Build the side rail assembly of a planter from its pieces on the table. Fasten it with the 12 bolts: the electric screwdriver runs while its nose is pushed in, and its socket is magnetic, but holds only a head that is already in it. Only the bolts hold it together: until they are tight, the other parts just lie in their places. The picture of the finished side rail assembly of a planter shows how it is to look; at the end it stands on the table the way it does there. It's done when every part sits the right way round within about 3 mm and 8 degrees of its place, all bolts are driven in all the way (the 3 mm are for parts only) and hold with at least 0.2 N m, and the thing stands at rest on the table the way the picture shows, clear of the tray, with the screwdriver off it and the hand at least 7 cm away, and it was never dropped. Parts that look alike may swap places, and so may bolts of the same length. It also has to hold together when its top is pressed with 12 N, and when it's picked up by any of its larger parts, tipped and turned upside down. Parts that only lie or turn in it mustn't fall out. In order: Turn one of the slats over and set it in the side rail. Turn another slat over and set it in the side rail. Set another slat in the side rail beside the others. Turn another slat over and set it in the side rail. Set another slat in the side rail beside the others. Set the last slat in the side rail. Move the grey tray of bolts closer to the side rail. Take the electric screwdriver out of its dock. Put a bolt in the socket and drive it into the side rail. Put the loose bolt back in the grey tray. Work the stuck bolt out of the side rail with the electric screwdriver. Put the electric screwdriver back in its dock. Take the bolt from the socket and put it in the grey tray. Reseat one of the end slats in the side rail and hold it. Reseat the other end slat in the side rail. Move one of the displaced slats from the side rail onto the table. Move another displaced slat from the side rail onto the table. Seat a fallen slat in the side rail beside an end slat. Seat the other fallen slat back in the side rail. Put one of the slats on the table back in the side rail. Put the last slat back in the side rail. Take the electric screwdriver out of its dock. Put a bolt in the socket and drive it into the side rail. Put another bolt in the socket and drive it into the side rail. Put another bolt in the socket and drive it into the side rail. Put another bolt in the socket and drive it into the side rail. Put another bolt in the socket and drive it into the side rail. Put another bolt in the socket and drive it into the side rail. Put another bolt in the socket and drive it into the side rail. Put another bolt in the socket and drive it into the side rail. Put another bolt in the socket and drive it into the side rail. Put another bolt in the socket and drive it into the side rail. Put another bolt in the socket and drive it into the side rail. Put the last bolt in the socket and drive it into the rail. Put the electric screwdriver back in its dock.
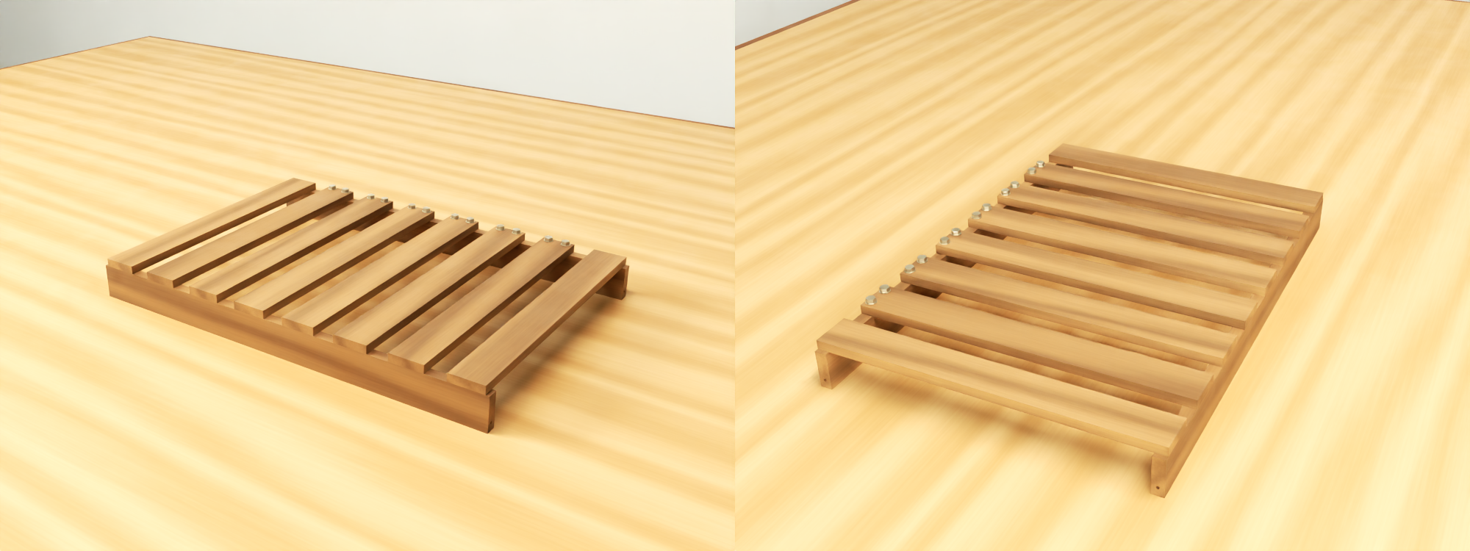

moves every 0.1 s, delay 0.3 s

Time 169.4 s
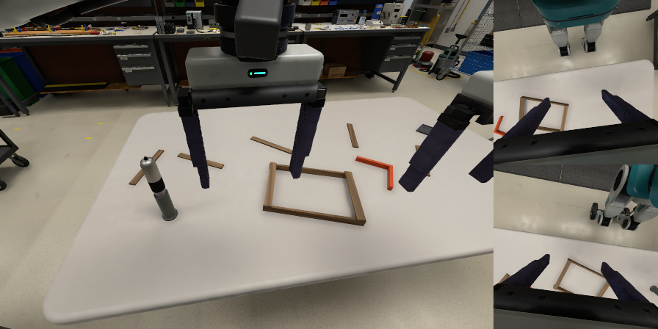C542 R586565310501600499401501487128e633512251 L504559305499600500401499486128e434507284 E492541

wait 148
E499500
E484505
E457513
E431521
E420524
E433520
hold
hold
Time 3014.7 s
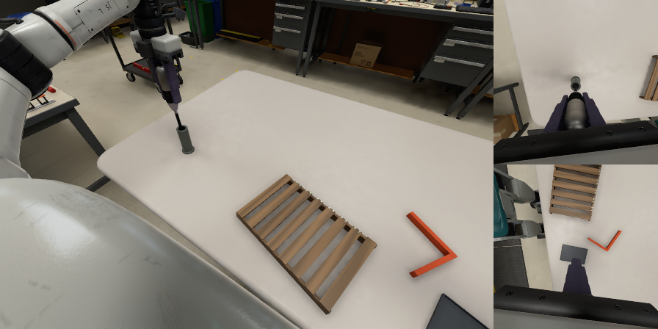C548 R599568259499600501575500566000e621508189 L444584389500600498584499446036e411531326 E532548

L500524500
L500518500
L500514500
L500509500
L500507500
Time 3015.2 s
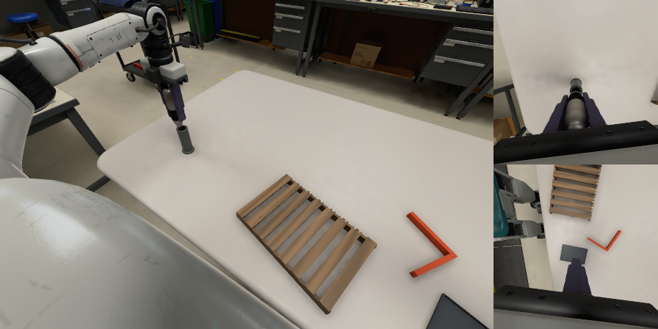C548 R599568259499600501575500566000e621508189 L444600389500600498584499445036e409536325 E532548

L500508500
L500509500
hold
hold
hold
hold
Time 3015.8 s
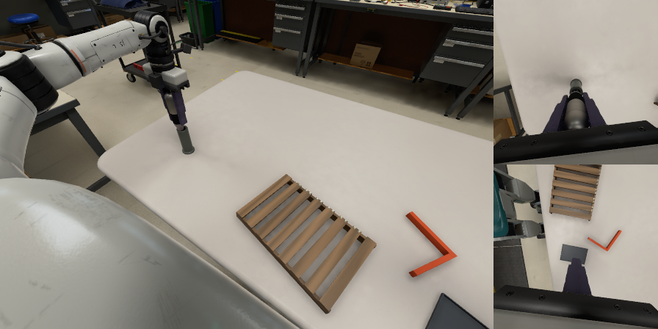C548 R597567262499600501575500566000e619507192 L442601392500600498584499446036e407537328 E532548

hold
hold
hold
hold
hold
L500510500500500500534
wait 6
L500495499
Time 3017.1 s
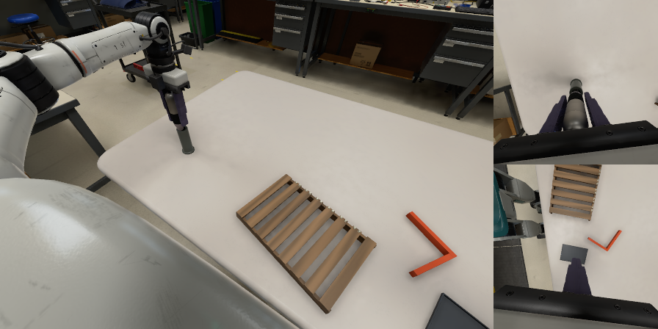C548 R597567262499600501575500566000e619507192 L442603392499600498584499446055e407537328 E532548

L500491499
L500482500
L500474500
L501467500
L501463500
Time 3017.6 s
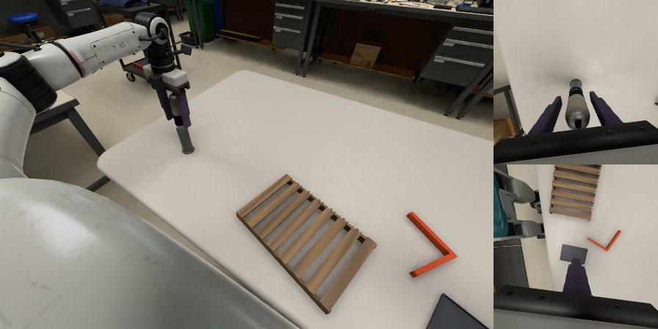C548 R599568259499600501575500566000e621508189 L444603389500600498584499446070e409538325 E532548

L501461500
L500462501
L500466501
L500471500
L500479500
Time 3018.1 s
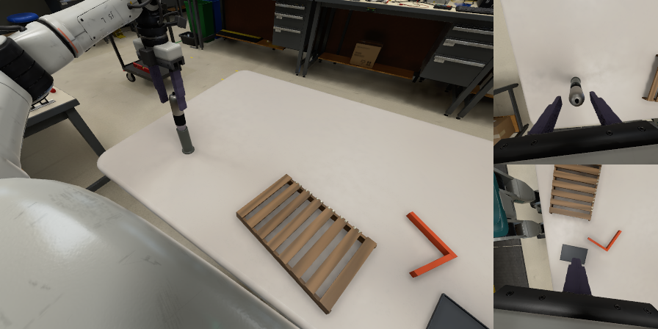C548 R599568259499600501575500566000e621508189 L444584389500600498584499446070e410533326 E532548

L499487500
L500494500
hold
hold
hold
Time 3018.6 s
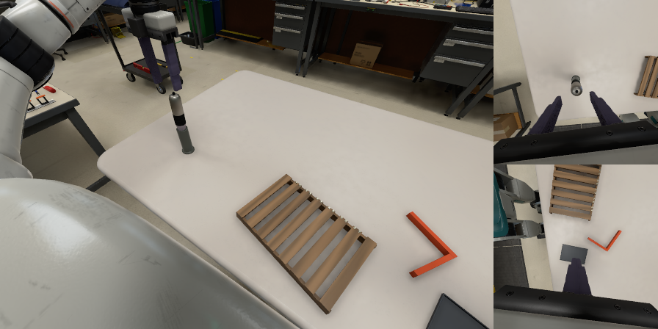C548 R599568259499600501575500566000e621508189 L444570389500600498584499446070e414528327 E532548

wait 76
R500500500500500500540
R500500500500500500540
R500500500500500500540
R500500500500500500540
R500500500500500500540
R500500500500500500537
hold
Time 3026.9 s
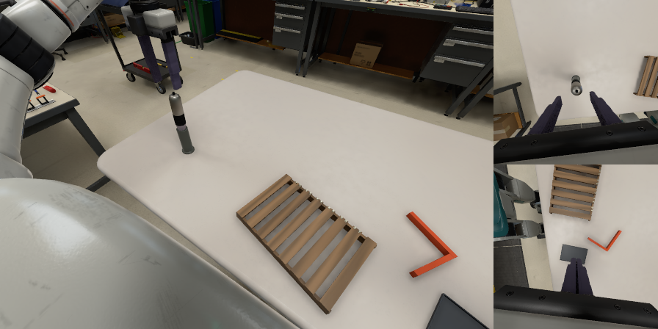C548 R599568259499600501575500566013e621508189 L444570389500600498584499446070e414527327 E532548

hold
hold
hold
hold
hold
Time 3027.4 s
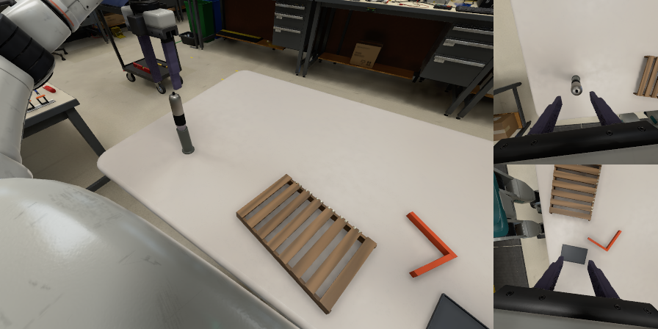C548 R599568259499600501575500566060e621508189 L444570389500600498584499446070e414527327 E532548

hold
hold
hold
hold
hold
